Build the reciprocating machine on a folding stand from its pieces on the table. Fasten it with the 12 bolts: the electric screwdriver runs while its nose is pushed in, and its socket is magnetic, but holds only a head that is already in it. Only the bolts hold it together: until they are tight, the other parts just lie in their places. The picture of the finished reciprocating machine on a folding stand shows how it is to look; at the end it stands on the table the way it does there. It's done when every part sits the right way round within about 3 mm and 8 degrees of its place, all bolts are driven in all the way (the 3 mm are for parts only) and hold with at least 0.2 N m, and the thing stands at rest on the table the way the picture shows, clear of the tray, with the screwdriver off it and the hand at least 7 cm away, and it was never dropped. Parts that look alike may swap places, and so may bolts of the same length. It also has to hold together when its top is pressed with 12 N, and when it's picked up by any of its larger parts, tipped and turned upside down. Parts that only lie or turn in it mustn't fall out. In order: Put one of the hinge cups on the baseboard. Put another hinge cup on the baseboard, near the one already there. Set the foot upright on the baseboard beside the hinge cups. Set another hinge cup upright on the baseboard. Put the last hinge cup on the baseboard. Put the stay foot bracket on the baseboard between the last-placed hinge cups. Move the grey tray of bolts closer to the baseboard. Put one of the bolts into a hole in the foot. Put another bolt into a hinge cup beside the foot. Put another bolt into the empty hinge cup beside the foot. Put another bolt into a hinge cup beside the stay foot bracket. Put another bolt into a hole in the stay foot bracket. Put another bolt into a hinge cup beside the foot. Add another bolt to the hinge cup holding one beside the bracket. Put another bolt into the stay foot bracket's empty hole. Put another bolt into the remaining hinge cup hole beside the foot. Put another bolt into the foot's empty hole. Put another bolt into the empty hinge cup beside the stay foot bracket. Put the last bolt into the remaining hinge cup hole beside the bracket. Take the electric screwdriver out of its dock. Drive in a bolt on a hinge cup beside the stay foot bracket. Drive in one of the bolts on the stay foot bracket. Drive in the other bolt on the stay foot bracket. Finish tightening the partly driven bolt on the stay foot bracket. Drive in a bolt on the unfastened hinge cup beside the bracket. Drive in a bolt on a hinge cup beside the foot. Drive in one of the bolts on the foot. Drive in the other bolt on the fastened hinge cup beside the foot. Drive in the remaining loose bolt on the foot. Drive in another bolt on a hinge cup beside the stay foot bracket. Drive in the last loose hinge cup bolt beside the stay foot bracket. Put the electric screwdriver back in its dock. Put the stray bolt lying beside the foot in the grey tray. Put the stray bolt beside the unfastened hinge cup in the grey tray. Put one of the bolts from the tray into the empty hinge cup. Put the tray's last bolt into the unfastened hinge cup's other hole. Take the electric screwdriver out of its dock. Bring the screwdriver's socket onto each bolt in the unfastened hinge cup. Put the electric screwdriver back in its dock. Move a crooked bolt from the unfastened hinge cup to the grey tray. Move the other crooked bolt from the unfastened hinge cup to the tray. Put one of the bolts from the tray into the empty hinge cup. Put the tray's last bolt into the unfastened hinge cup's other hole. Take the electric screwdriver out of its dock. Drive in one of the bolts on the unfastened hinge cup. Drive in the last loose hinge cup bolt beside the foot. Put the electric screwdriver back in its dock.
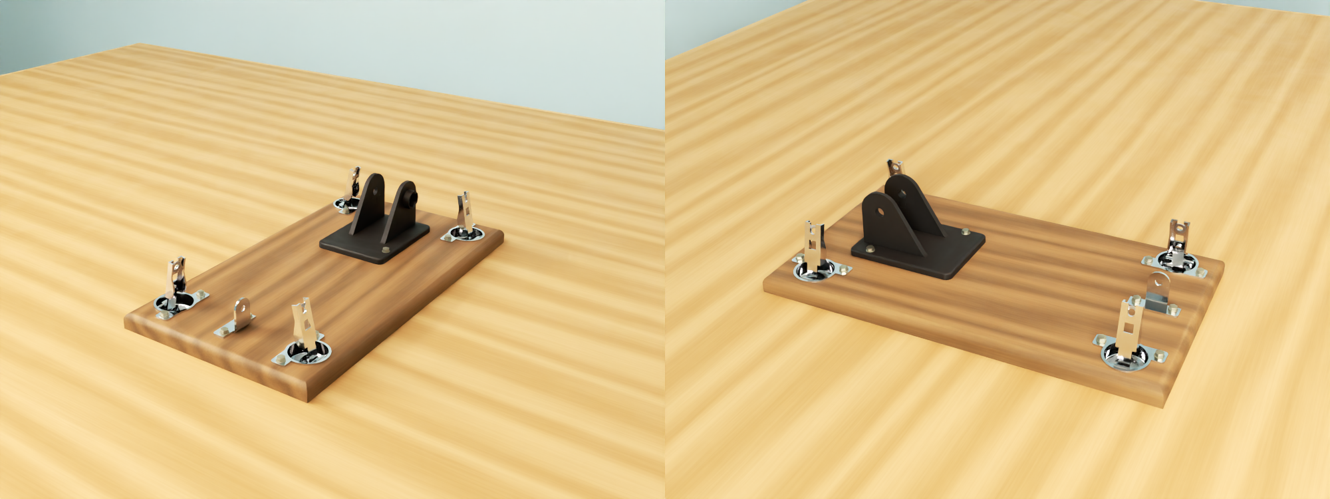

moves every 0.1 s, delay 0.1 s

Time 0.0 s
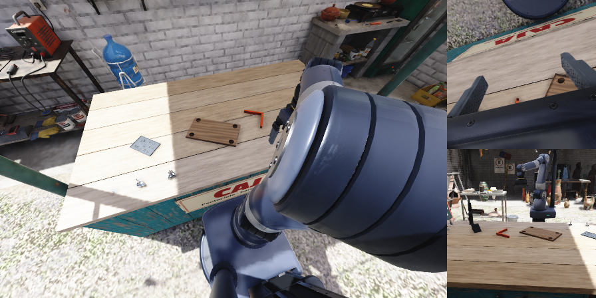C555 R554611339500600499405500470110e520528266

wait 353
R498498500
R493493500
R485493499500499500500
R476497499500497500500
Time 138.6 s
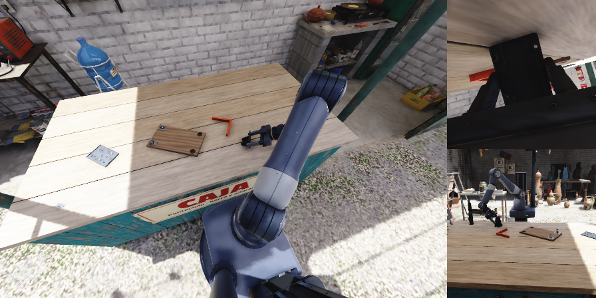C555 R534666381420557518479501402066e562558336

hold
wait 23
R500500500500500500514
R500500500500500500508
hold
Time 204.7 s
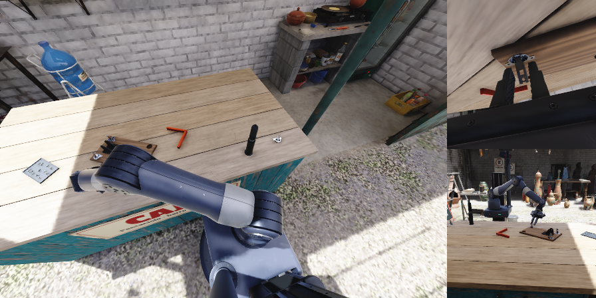C555 R385667341516573566403500523023e445577289

R499480492498500501500
R499478492495500501500
R500481495490500502500
R501488499486500503497
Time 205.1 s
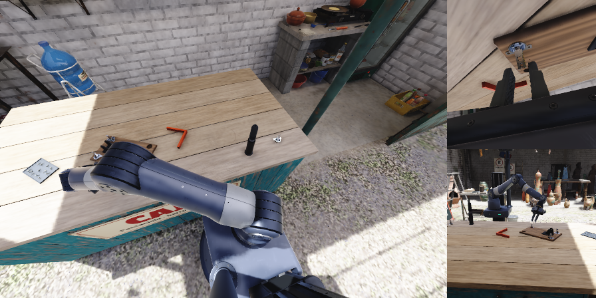C555 R384659338515575564403500523023e448571287

R502493502484500504500
R502495503484500504500
R501498503483500504500
R501499504483500504500
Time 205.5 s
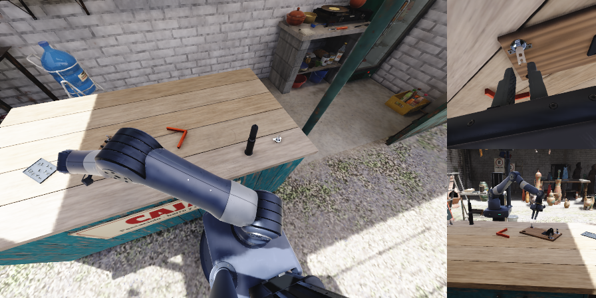C555 R384656338511589545403500523020e452566292

R502501505483500504500
R502502504483500504500
R502503504485500504500
R502504504486500504500
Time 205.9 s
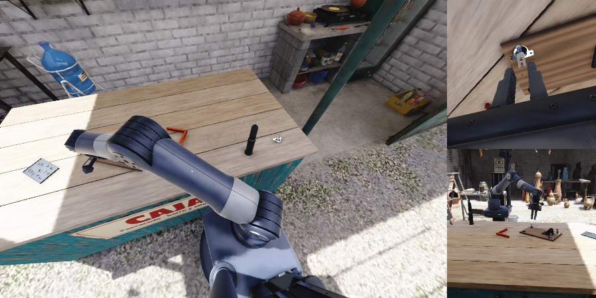C555 R385656340505598521403500523020e455565300

R502506503488500503500
R502507503490500502500
R502508502494500502500
R502510501497500501500
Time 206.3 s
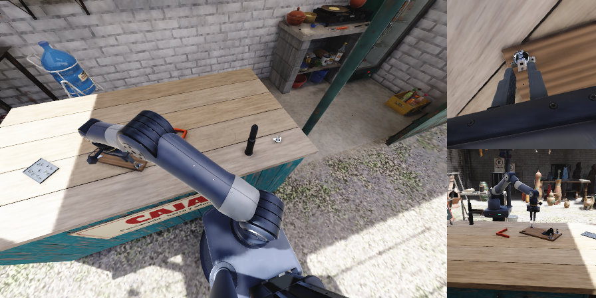C555 R385659342501600503403500523020e456568306

R502506500
hold
R501499500
hold
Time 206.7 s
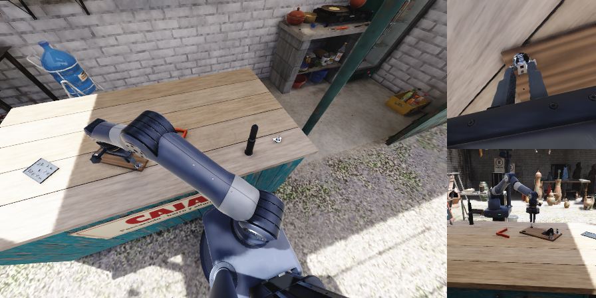C555 R385662342500600500403500522020e456569308

hold
R501500500
R501503500
R501505500
R501505499
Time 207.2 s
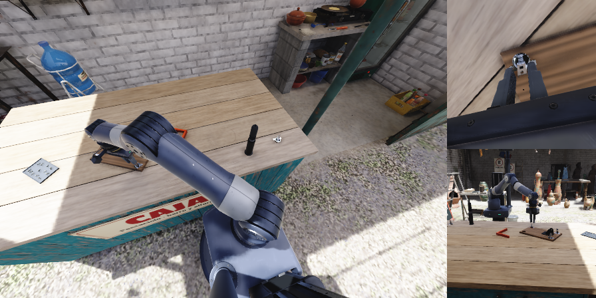C555 R385663342500600500403500522020e455570308

R501505499
R501505499
R502505500
R501505500
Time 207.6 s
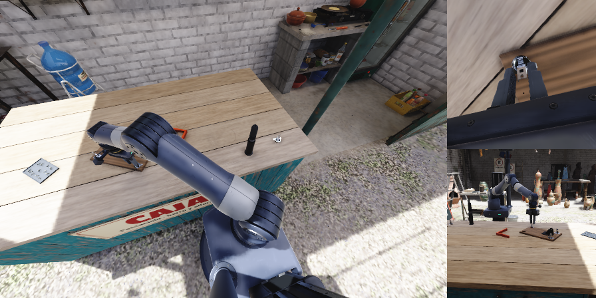C555 R385665342500600500403500523020e455571308

R501505500
R501504499
R501504499
R501504500
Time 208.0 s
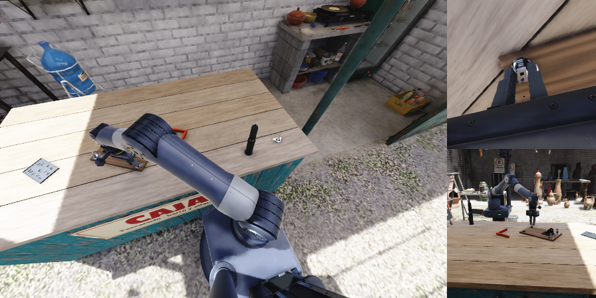C555 R385668342500600500403500523020e454572308

R501504500
R501504500
R501505500
R501505500
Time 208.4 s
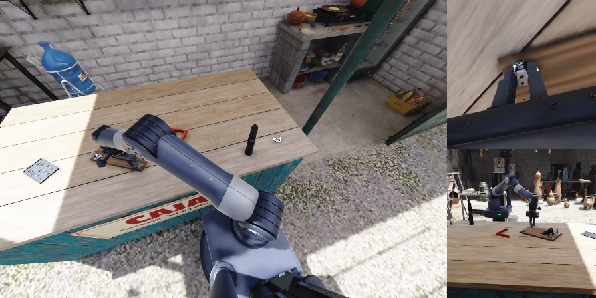C555 R385670342500600500403500523020e454573309

R501504499
R501504499
R501503500
R501503500
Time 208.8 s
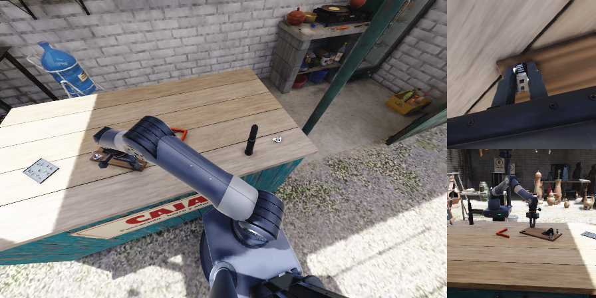C555 R385673342500600500403500523020e453574309

R501503500
R501503499
R501505499
R501507499
R501508499
R501510499
R501511499
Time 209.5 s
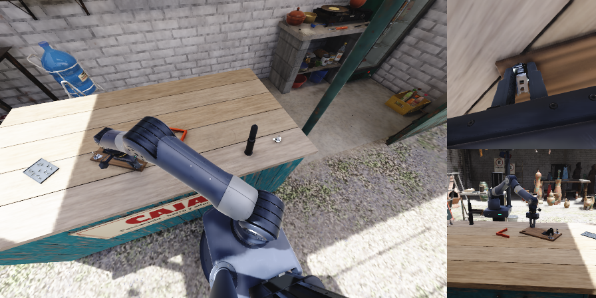C555 R385673342500600500403500523020e453575309

R501512499499500500500
R501513499
R501514499
hold
R500500500500500500500
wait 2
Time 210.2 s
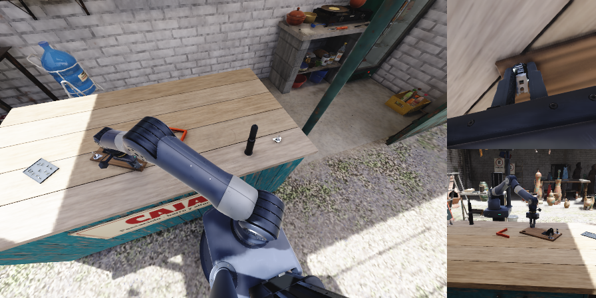C555 R385673343500600500403500523020e453575309

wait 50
R502500499
hold
R502499499
R502498499
R502495499
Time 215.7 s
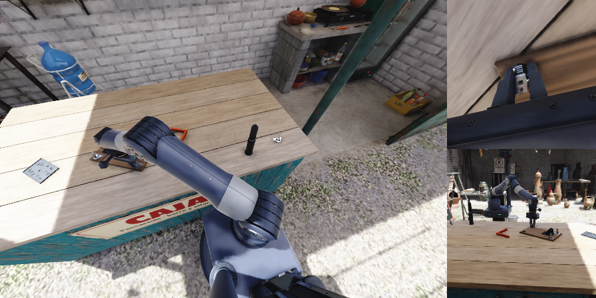C555 R385673342500600500403500523020e453575309

R501492500
R500490500
R500489500
R501486499
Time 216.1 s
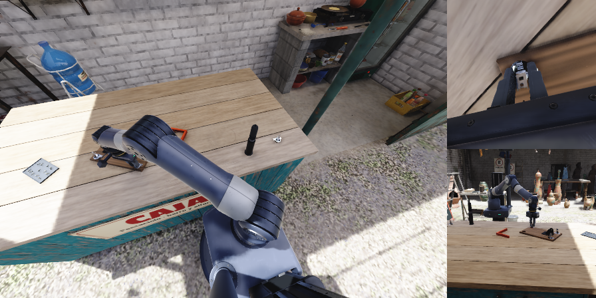C555 R385670342500600500403500523020e454573309

R501484499
R501482500
R501480500
R502475500
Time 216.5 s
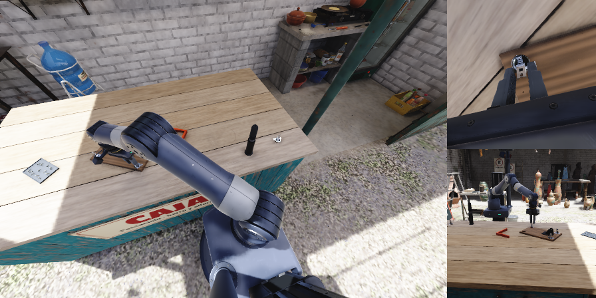C555 R385663342500600500403500523020e455570308

R504467500
R509459501
R516455503
R523455505499502500500
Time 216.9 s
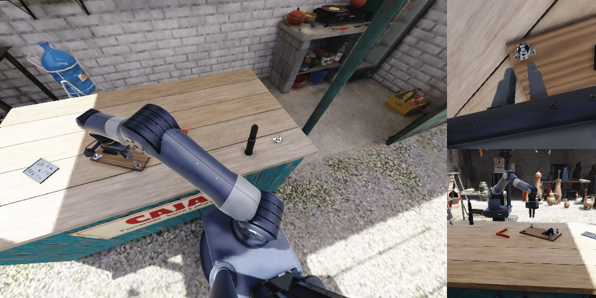C555 R388648343500600500403500523020e459563307

R529458506499505500500
R535462507500508500500
R541466509500511500500
R544470510500513499500
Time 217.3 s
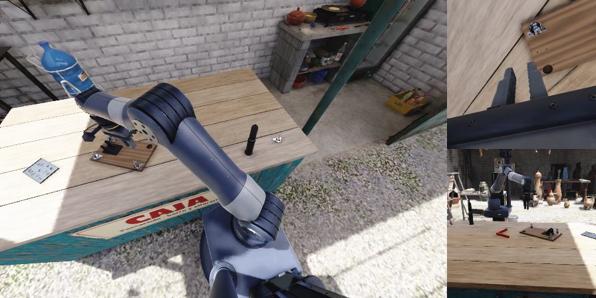C555 R401631346499600500405499532020e470550305

R545474510500515499500
R546477510500516500500
R547481510500517500500
R547483510500518500500
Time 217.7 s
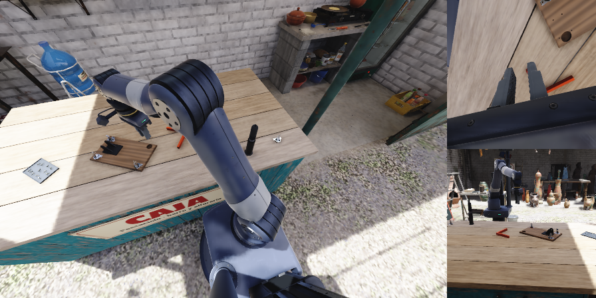C555 R420620351499600500415499552020e485539303

R546485510500519499500
R544488510500518499500
R544490511500518500500
R545490511500519500500
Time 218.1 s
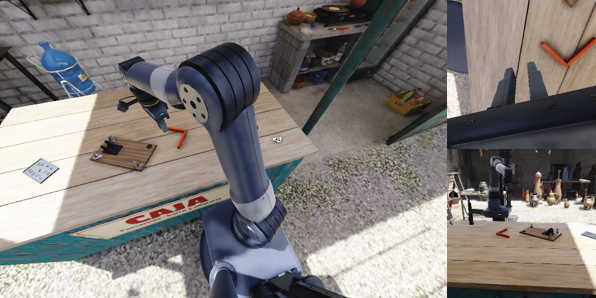C555 R440614356499600500433500574020e498532299

R543492510500518500500
R542494510500517499500
R543495510500518499500
R543496510500519500500
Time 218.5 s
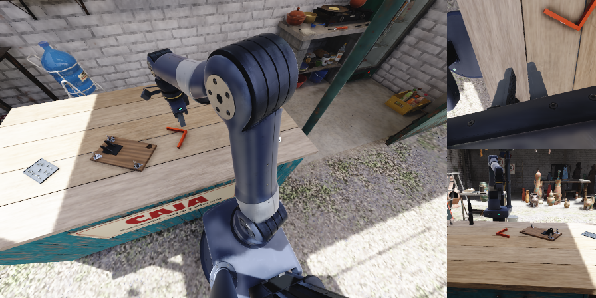C555 R458611360500600500455500589020e508528296

R542496510500519500500
R541497509500518500500
R541499509500517499500
R542499509500518499500
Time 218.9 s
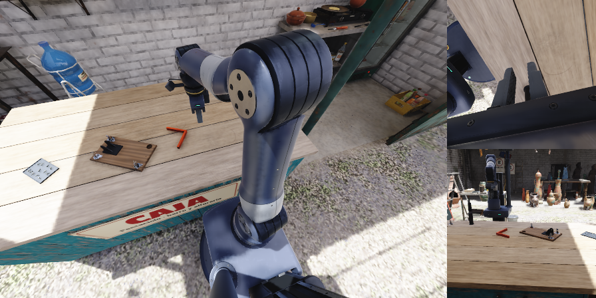C555 R476610365499600500482500598020e515526293

R542501509500518500500
R541501509500518500500
R541502509500518499500
R540503509500518499500
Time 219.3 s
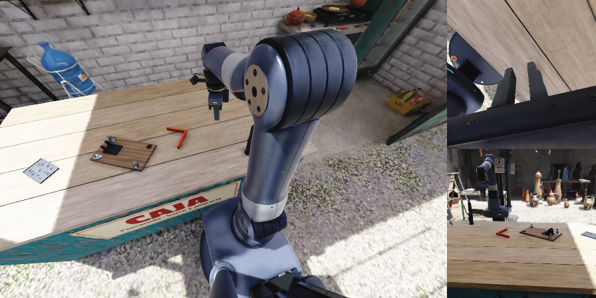C555 R495611369499600500510500599020e520525292

R540504509500518500500
R541506509500518500500
R542507509500518499500
R542507509500518499500
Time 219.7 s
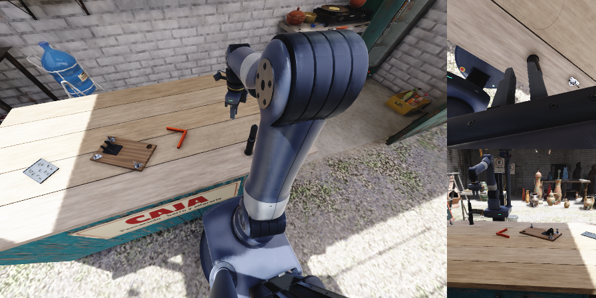C555 R512613373499600500537501593020e523526293

R541507510501518500500
R542509510501519500500
R542511510500519499500
R541513510500518499500
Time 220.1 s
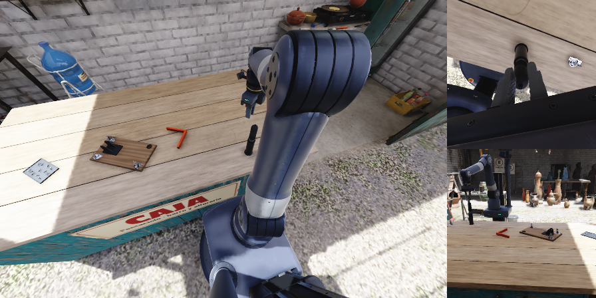C555 R530617377499600500561501579020e527527297

R542515510500518500500
R542517510500518500500
R543519510500518499500
R544522511500518499534
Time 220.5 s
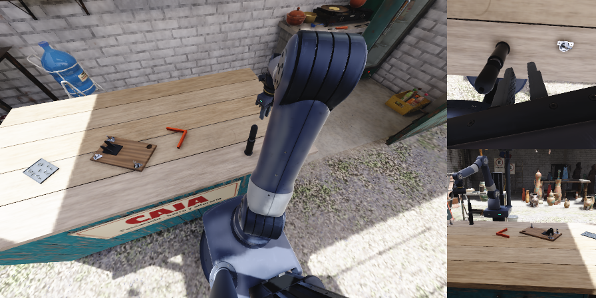C555 R549624382499600500581501559020e532529305

R543525510501517499500
R542530509501516500500
R538534508500513500500
R533537507500510499500
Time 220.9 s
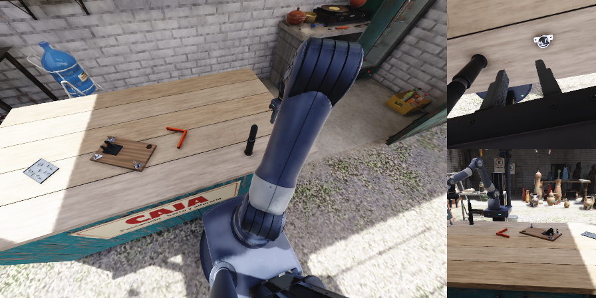C555 R567636386499600500593501537047e541535315

R526538506501507499500
R518537504501504500500
R512533503
R507528502500501499500
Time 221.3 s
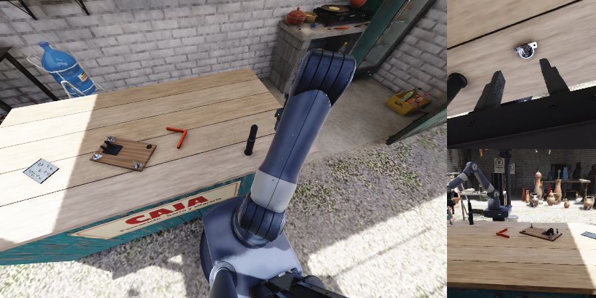C555 R578653389499600500596501528054e549543325

R503522500500500499500
R501515499
R500506499
hold
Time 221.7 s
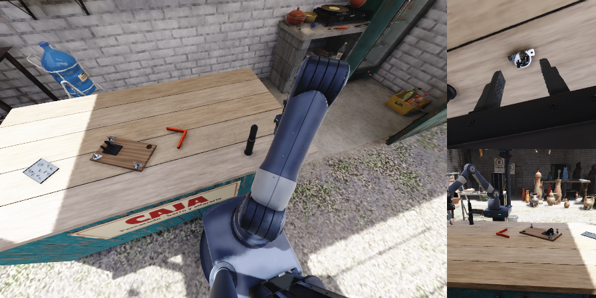C555 R579661389500600500596500528054e552548330

hold
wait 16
R500502499500500500472
R500508499
R500514499
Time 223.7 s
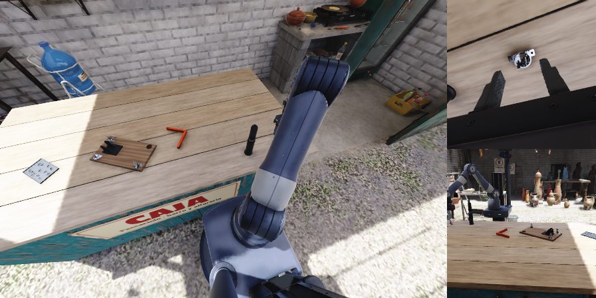C555 R579662389500600500596500528053e552548330

R500515498
R501513498500501500500
R501511499
R500509499
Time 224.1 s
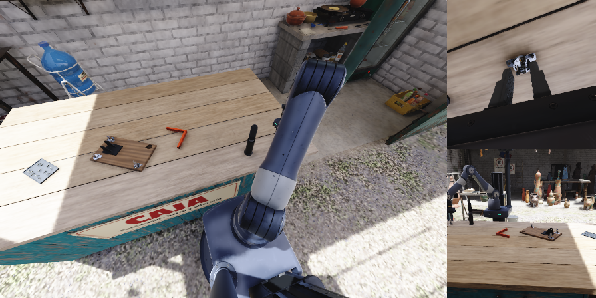C555 R579668389500600500596500527026e553551333

R499508499
R499506499
R499505500
hold
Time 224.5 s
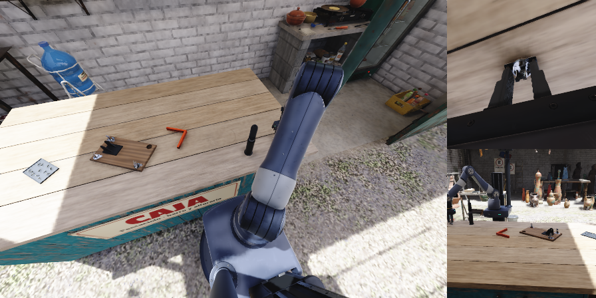C555 R579672389500600500596500527026e554553334

R500501499
R500500499500500500474
hold
hold
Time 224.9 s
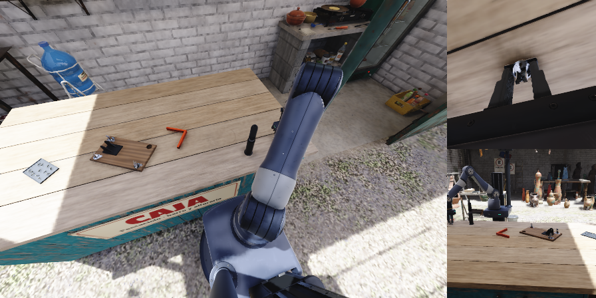C555 R579673389500600500596500527026e554554335

hold
hold
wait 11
R499495500
R498488501
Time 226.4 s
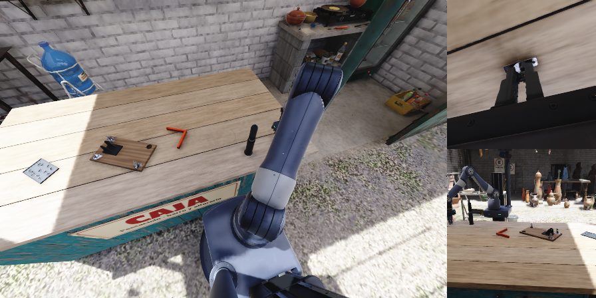C555 R579673389500600500596500527013e554553335

R494483503500497500500
R490482506500493500500
R487484509500489500500
R487487509500485500500
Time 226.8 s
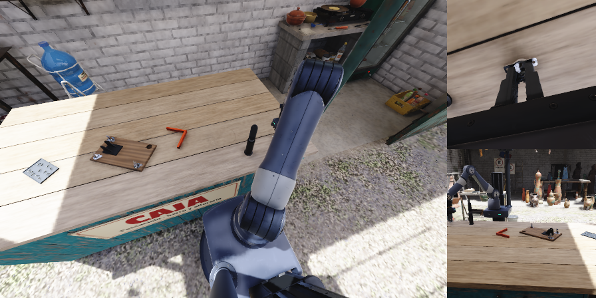C555 R577667391500600500595500532013e552551333

R488490508500483500500
R487492508500483500500
R487493509500482500500
R489494508500482500500
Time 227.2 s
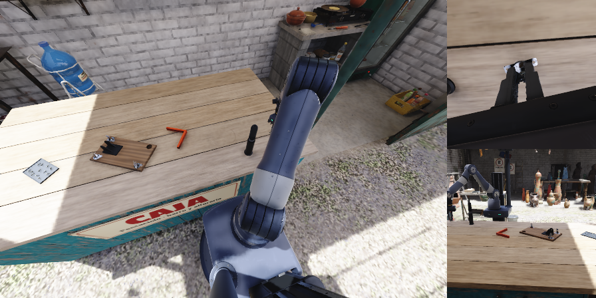C555 R571662395500600500584500554013e548549333

R489495507501482500500
R489496507501482500500
R489496507500482500500
R489496507500482500500
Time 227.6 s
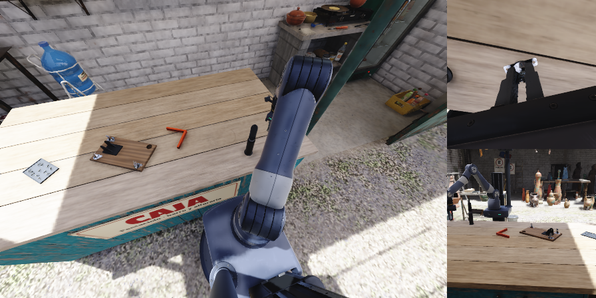C555 R566660398500600500566500575013e545549334

R490496507500482500500
R490497506500482500500
R490498506500482500500
R490497506500482500500
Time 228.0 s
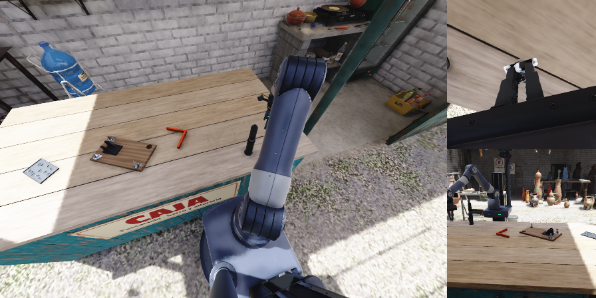C555 R561659401500600500543500590013e543550335

R490497506500482500500
R490497506500482500500
R490497506500482500500
R490497506500483500500
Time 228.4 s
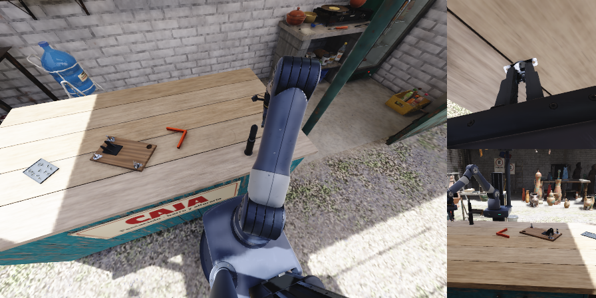C555 R557658404500600500517500599013e541551336

R490498507500482500500
R491499506500482500500
R491499506500482500500
R491498506500483500500
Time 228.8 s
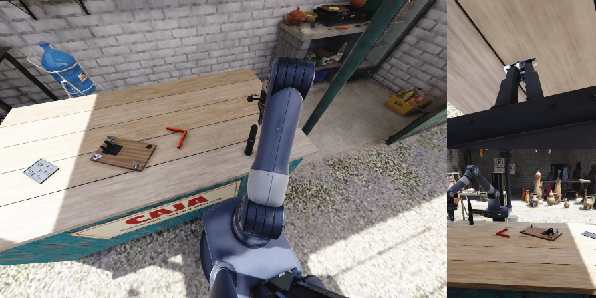C555 R553657408500600500489500599013e539552338

R490498506500482500500
R491498506501482500500
R491498506501482500500
R491498505500482500500
